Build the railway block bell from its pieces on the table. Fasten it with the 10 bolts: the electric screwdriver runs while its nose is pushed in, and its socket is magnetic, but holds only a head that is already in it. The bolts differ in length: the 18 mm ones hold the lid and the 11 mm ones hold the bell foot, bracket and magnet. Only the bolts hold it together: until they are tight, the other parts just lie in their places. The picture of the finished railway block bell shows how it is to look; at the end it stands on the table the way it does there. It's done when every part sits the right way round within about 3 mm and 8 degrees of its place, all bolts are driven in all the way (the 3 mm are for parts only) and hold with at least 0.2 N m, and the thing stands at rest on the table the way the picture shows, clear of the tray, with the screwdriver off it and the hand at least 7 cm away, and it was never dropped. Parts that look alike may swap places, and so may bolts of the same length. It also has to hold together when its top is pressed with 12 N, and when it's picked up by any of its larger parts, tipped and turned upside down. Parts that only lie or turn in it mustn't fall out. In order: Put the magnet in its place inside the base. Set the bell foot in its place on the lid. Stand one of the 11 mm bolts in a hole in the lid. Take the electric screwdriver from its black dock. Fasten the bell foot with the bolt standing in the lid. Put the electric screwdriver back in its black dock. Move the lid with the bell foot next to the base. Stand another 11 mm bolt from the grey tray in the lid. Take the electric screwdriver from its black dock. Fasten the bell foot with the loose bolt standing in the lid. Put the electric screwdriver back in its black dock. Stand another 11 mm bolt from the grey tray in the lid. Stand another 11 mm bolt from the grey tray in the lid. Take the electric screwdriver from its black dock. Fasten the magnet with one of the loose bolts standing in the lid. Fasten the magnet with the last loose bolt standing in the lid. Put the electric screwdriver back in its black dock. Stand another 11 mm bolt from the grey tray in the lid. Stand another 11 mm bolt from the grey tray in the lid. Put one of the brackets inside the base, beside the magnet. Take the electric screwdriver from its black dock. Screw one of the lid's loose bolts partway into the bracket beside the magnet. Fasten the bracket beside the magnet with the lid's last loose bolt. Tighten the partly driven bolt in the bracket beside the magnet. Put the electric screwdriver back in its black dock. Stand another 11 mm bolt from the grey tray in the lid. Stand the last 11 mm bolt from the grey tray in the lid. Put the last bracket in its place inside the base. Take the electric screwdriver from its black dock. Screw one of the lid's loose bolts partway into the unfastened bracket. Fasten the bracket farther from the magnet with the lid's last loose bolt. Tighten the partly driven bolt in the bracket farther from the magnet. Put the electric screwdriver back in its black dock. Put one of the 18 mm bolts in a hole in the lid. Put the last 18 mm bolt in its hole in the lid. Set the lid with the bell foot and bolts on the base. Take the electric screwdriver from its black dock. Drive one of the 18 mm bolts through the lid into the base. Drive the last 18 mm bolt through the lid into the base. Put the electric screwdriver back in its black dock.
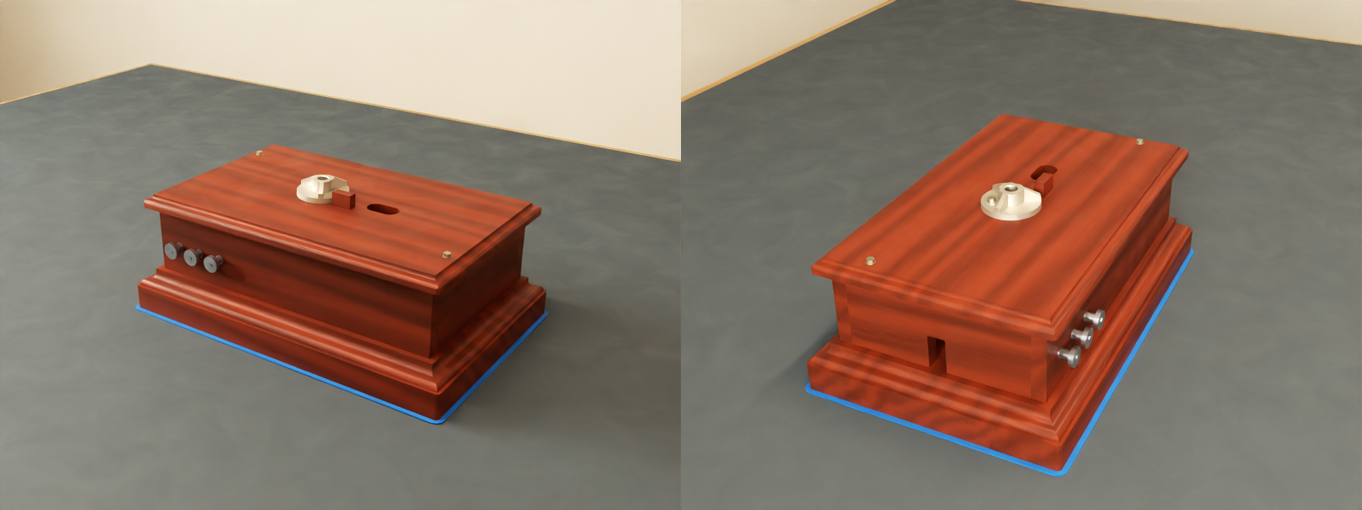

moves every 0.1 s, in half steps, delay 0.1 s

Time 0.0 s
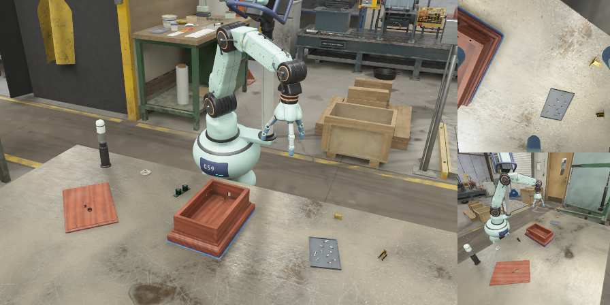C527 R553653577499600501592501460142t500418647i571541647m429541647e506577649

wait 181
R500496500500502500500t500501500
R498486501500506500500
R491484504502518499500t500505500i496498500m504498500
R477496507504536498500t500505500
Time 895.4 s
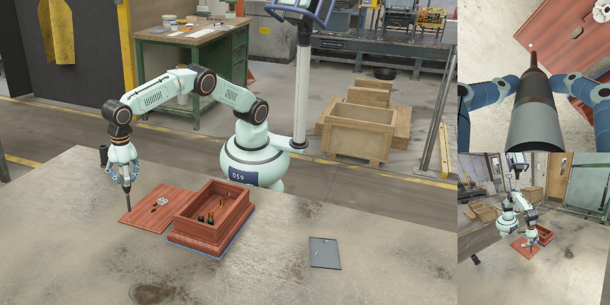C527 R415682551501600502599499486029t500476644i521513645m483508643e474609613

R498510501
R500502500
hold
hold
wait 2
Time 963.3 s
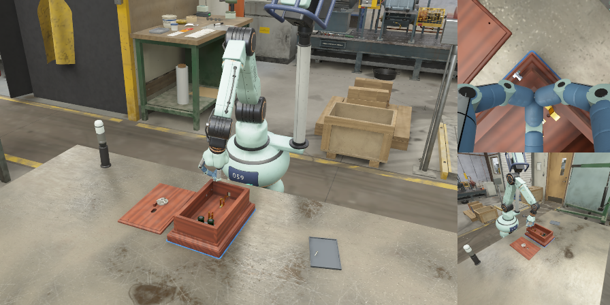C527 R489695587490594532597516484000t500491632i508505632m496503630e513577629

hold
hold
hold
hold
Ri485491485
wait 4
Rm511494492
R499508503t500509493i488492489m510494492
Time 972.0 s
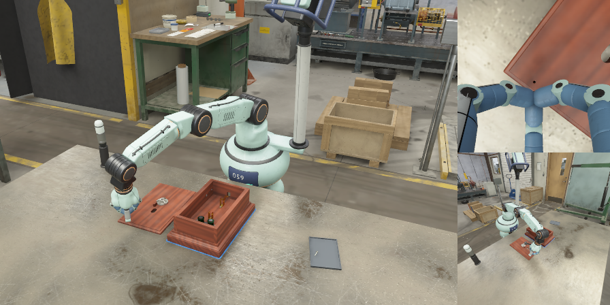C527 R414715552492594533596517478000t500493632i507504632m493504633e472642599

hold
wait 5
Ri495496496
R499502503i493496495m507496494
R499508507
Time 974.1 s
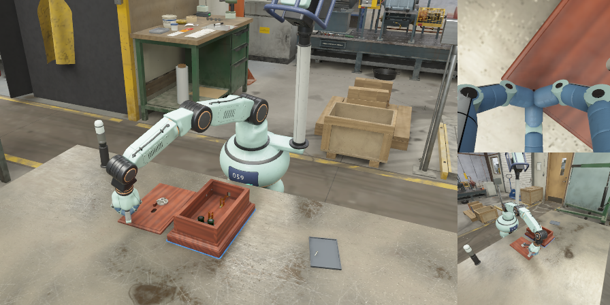C527 R413718554492594533596516478000t500493632i507504632m493504633e472639600

R500504500
R500506500
R500504500
R500504500
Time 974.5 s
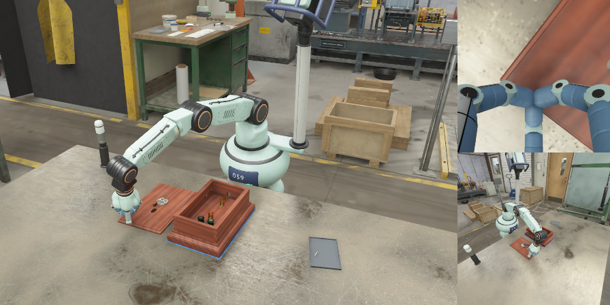C527 R413718554492594533596516478000t500493632i507504632m493504633e471639600

hold
R500502500
R500504500
hold
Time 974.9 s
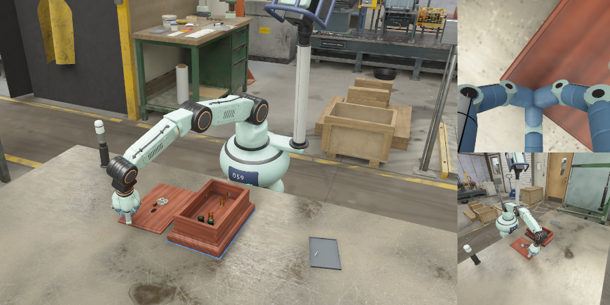C527 R413719554492594533596516478000t500493632i507504632m493504633e471639600

R500502500
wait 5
Rt500502498i496498497m504498497
Rt500501500i499500500m501500500
Rt500498500i502501500m498501500
Rt500496500i504502500m496502500
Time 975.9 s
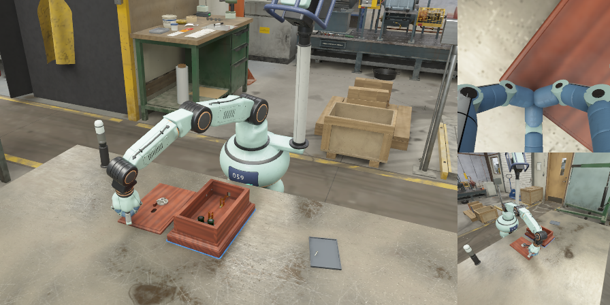C527 R413719554492594533596516478000t500493632i507504632m493504633e471639600

Rt500494500i505502500m494503500
Ri504502500m496502500
hold
hold
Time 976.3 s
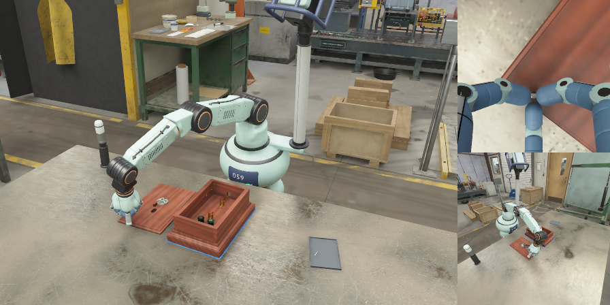C527 R413719554492594533596516478011t500487632i512507632m488507633e471639600

R500498500t500495500i504502500m496502499
R500494500
R500494500m497502500
hold
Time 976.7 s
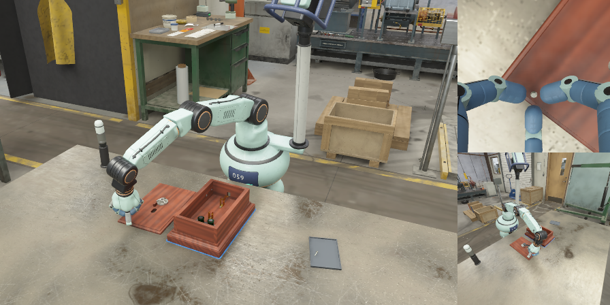C527 R413719554492594533596516478019t500482632i515508632m485508632e471639600

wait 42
R502494499
R506482499499498498500
R519470497499494498500
R538460492498490496500
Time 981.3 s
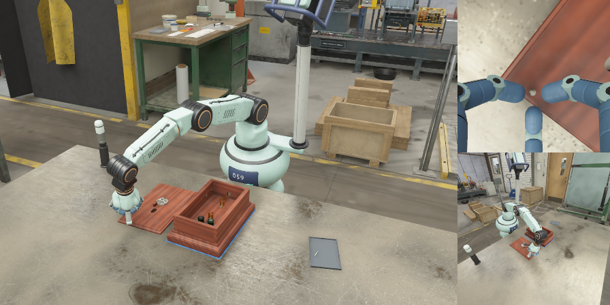C527 R414716554492594532597515479020t500482632i515509632m485509632e473635600

R560454486496486496500
R577452484497484495500
R588450483496484493500t500505500i496498500m504498500
R589452482496484493500
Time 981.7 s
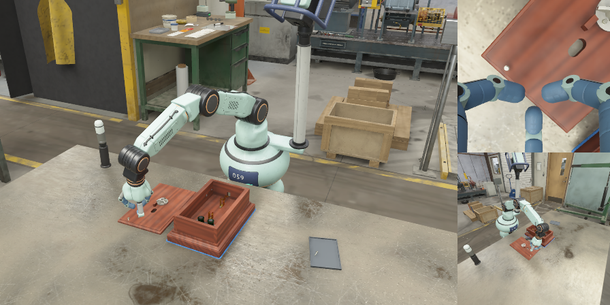C527 R429706551492595529599512490020t500482632i515508632m485509633e482618601

R591456481496482493500t500505500i496498500m504497500
R592460478496482493500t500500499i499500499m501499499
R591464476496484493500t500504498i494497496m506496496
R588468478497482495500t500508495i489494492m512494492
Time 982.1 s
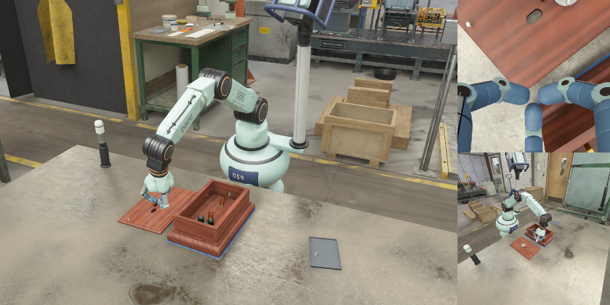C527 R451696545492597524600507505010t500487631i511506631m489506632e493605603

R588470480496482496500t500511493i486492489m514492489
R590472479495482494500t500508496i490494494m510494493
R592474478495480494500t500497504i504502505m496503504
R592480478495480494500
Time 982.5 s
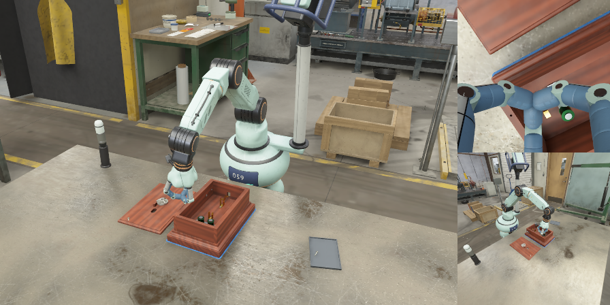C527 R469690541492598520598504517000t500492629i506503629m494503629e503598606

R595484479496480493500
R594486477497478495500
R595492475496478496500
R596500476493478495500
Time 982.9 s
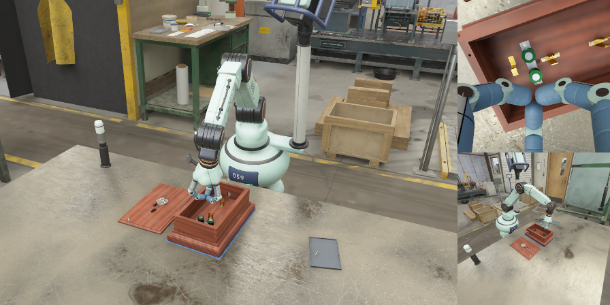C527 R490687536493598516594502533006t500489633i510505633m490506632e512594606

R599506479493478495500
R599510479496478496500
R597512478496480496500
R597514476494480496500
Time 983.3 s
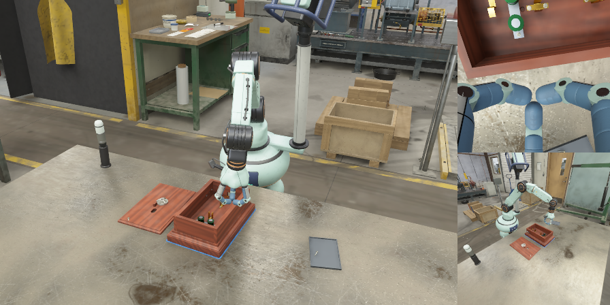C527 R514689530494599510586500550007t500489633i510505633m490506632e520594605

R594516477494480496500
R595518479496480496500
R593522480494480496500
R589528477495480498500
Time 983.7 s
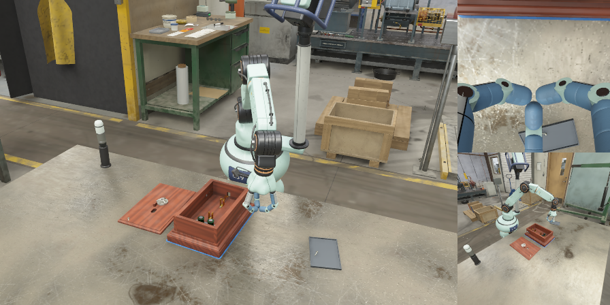C527 R533692526494600506579501562007t500489633i510505633m490506632e528597602

R586532479495482498500
R588536480495482498500
R591538481495482498500
R593538480495482498500
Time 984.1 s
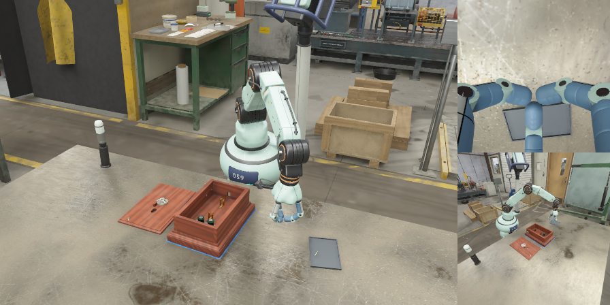C527 R552699521494600501569503572007t500489633i510505633m490506632e537603597

R589538482495482498500
R581538484495484498500
R569538486495486498500
R554536486495488498500
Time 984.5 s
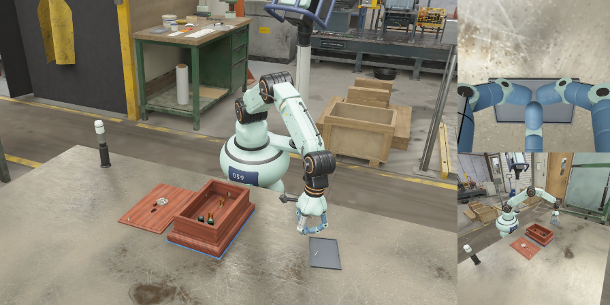C527 R571708517495600497559505580007t500489633i510505633m490506632e547612593

R538532490497490499500
R520528495497492499500
R508520498
hold
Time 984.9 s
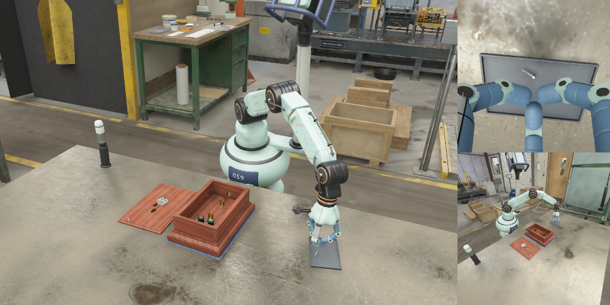C527 R578715515496600495554507584007t500489633i510505633m490506632e550617592

hold
hold
hold
R500502500
hold
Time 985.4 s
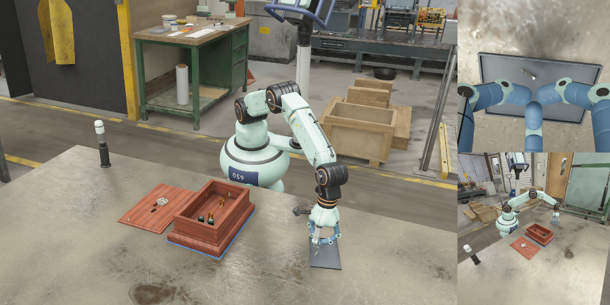C527 R578715515496600495554507584007t500489633i510505633m490506632e550617592

R500500500
hold
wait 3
R497512499
R497524499500502500500
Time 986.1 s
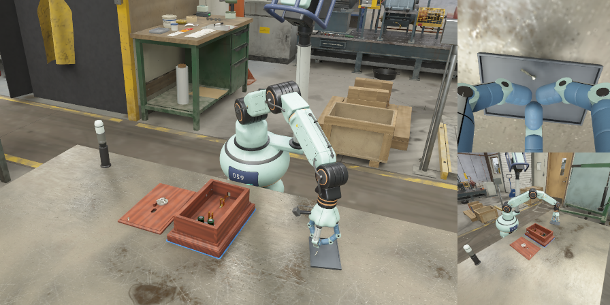C527 R578716515496600495554507584007t500489633i510505633m490506632e550617591

R496530497500504500500
R495528498500504500500
R496522500
R498518501
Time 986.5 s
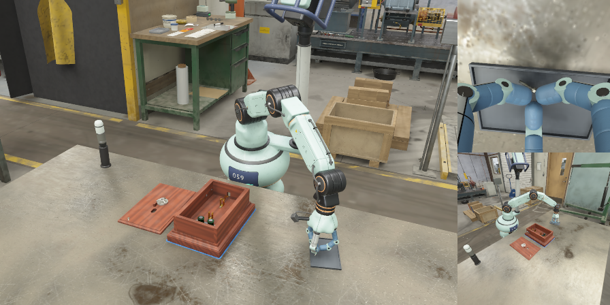C527 R577722515496600495556507583007t500489633i510505633m490506632e550620590

R500510500
R500504500
hold
hold
hold
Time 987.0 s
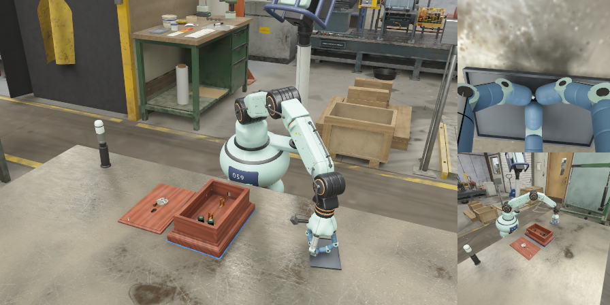C527 R577724515496600495556507583007t500489633i510505633m490506632e550621590

hold
R500504500
R500510500
R500516500
R500516500
Rt500497503
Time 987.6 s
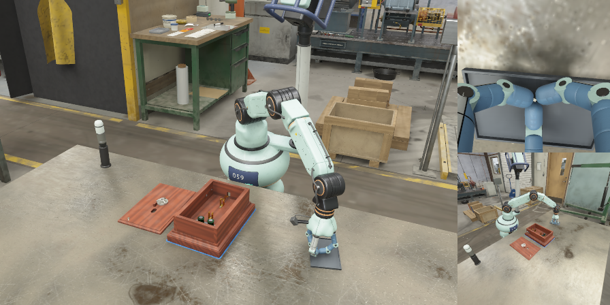C527 R577725514496600494556507583005t500491630i510505633m490506632e550622589

R501510502t500496504i500501500
Rt500495505
R501512502t500498504i497499500m503498500
Rt500501503i496498500m504498500
hold
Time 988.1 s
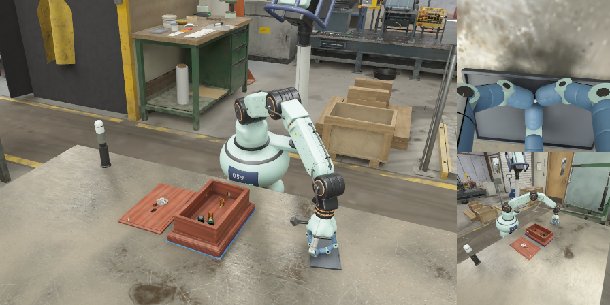C527 R577725514496600494556507583004t500491630i509505633m491505632e550622589

Rt500501503i501500500m499501500
Rt500501503
Rt500501503
Rt500501503
Rt500501503
